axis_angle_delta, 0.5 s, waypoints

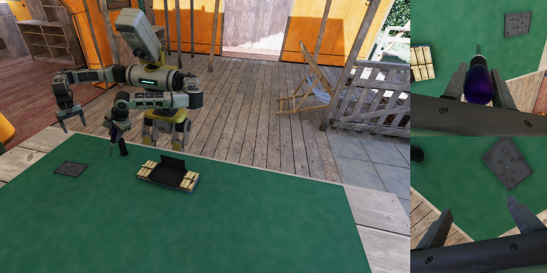R 420 -281 225, 0 0 -100, 91 -41 0, 84. L 469 11 272, 2 -42 -91, -22 -89 40, 35. Base. Camera 1111 638 852, -78 -23 -59, -30 95 2

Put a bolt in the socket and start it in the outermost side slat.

right position: 9.5 0.0 -13.8; rotation: 0.01 -0.01 1.00 26.4; gripper: 8.4
left position: 0.0 0.0 0.1; rotation: -0.96 -0.29 -0.05 0.1; gripper: 0.0
base: 0.0 0.0 0.0
